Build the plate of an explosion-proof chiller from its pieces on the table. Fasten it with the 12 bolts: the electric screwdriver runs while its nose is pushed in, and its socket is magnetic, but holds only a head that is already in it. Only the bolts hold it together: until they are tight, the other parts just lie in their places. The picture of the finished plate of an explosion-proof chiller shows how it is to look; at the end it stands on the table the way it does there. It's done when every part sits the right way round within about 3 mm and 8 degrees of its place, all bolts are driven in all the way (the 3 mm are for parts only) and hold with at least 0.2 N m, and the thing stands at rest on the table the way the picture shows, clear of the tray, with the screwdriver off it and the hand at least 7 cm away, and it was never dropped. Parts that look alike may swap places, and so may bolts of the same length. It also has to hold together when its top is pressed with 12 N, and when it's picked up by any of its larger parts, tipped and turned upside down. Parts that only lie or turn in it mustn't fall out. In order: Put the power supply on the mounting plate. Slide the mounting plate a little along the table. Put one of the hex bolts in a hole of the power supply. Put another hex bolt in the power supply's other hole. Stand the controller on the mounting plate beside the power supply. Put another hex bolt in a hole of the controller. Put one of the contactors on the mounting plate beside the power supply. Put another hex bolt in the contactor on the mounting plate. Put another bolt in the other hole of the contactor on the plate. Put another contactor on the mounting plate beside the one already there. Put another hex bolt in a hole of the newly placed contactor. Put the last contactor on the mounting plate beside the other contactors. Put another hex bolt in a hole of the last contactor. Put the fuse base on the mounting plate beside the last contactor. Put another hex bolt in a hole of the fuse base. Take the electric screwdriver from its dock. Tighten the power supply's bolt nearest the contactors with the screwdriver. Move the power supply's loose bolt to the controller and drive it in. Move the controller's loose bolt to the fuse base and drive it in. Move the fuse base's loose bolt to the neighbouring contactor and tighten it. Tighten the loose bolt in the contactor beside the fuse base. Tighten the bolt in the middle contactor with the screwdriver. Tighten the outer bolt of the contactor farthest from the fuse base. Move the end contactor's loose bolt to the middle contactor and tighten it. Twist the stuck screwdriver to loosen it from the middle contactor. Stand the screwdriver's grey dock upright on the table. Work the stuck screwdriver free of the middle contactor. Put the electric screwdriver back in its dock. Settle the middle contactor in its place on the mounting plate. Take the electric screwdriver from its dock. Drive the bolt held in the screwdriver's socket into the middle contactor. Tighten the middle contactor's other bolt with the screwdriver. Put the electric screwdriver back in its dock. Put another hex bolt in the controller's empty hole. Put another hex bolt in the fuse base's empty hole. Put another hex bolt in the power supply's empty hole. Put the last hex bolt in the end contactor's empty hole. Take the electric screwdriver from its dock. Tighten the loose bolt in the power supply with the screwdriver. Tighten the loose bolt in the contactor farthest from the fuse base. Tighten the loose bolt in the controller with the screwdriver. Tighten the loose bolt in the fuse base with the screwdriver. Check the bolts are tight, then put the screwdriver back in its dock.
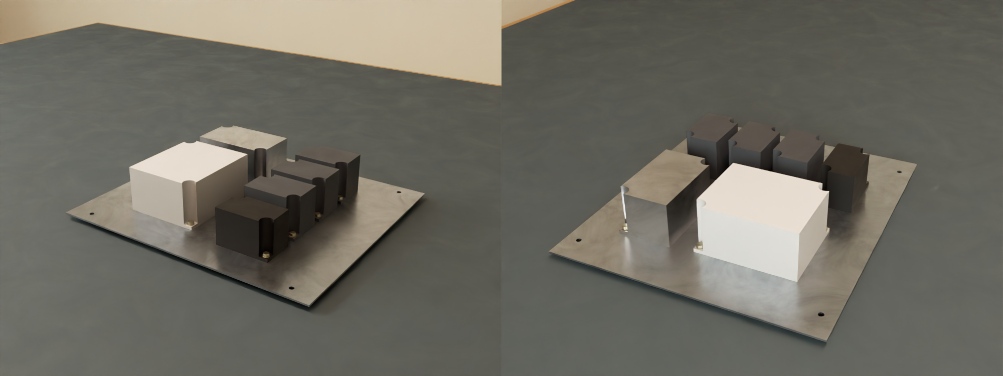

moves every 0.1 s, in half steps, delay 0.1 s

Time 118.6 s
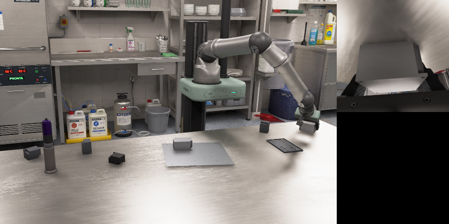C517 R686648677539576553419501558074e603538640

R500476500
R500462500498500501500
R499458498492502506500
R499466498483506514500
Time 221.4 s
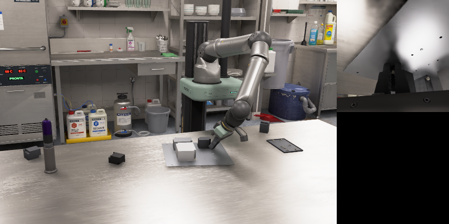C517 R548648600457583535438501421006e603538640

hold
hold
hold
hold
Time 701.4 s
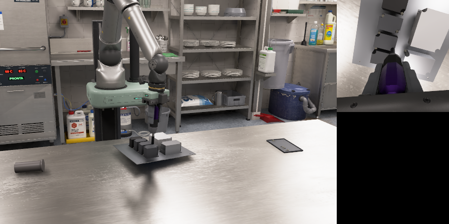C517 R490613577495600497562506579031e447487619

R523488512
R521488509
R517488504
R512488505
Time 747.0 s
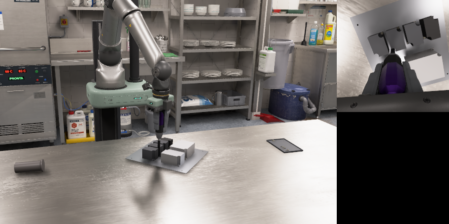C517 R495618577499600504562498578031e448493612

hold
hold
hold
hold
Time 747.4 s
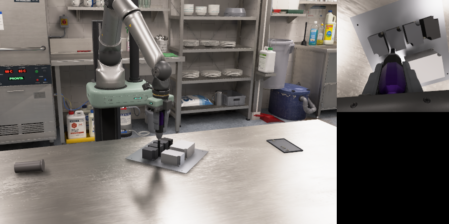C517 R495618577499600504562498578031e448493612

hold
hold
hold
hold
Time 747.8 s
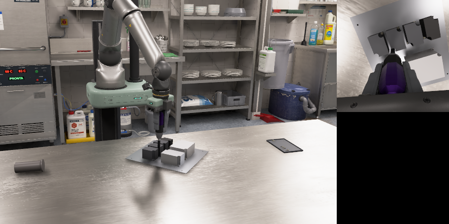C517 R495618577499600504562498578031e448493612

hold
hold
hold
hold
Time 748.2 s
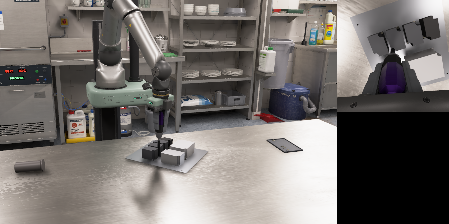C517 R495618577499600504562498578031e448493612

hold
hold
R498508501
hold
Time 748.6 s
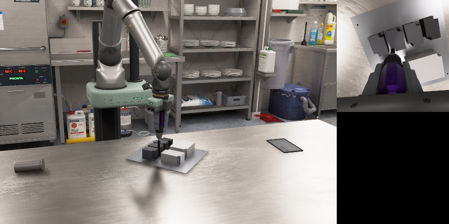C517 R495618577499600504562498578031e448493612

hold
R500498500
R502476499
R502470499
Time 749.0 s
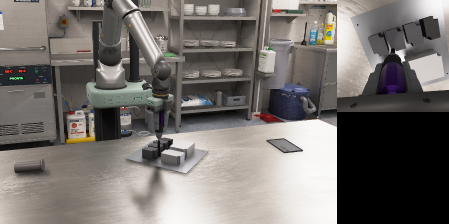C517 R495617577500600504562497578031e447492613

hold
hold
R506486500
R503484500502500493500
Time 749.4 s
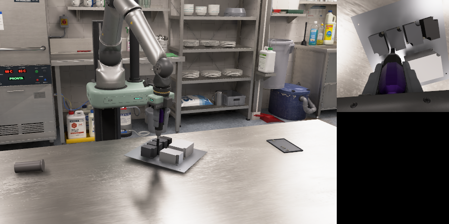C517 R495615577496600503562500579031e448491614

hold
R500488500
hold
hold
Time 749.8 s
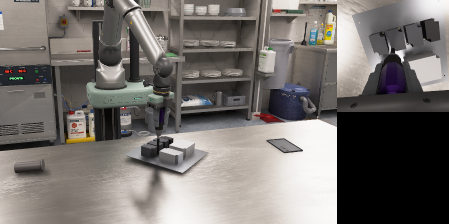C517 R495615577496600504562499579031e448491614

hold
hold
hold
hold
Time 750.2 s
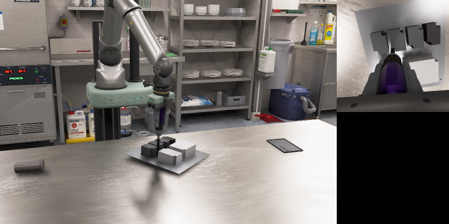C517 R495615577497600504562499579031e448491614

R501486502
hold
hold
hold
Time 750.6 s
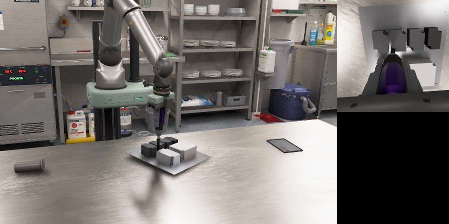C517 R495615577497600504562499579031e448492614

hold
hold
hold
hold
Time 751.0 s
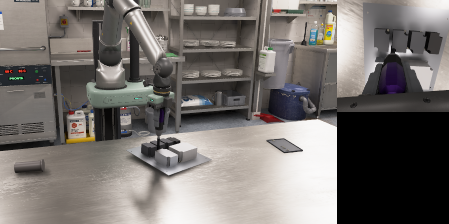C517 R495615577497600505562498579031e448492614

hold
hold
hold
hold
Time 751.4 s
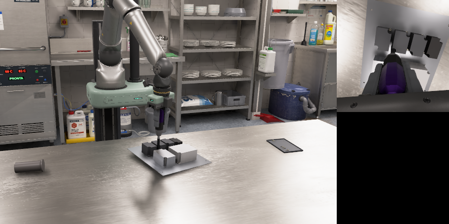C517 R495615577497600505562498579031e448492614

hold
hold
hold
hold
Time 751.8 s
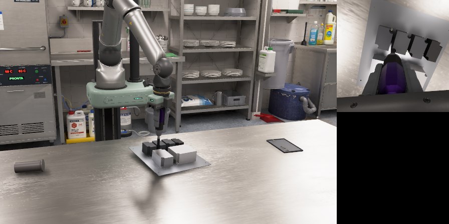C517 R495615577497600505562498579031e447492614

hold
hold
hold
hold
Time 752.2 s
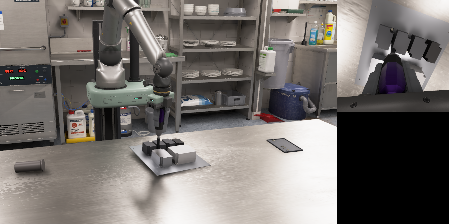C517 R495615577497600505562498579031e447492614

hold
hold
hold
hold
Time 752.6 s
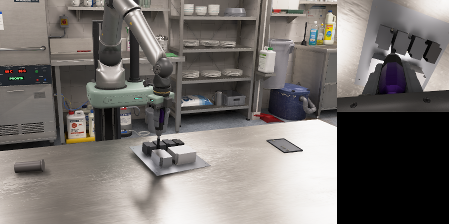C517 R495615577497600505562498579031e447492614

hold
hold
hold
hold
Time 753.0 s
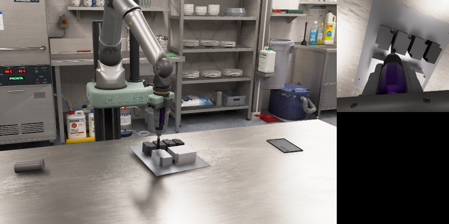C517 R495615577497600505562498579031e447492614

hold
hold
hold
hold
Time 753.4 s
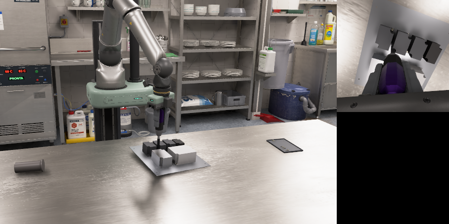C517 R495615577497600505562498579031e447492614

hold
hold
hold
hold
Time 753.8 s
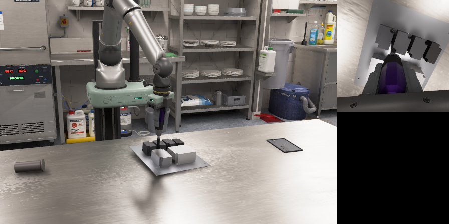C517 R495615577497600505562498579031e447492614

hold
hold
hold
hold
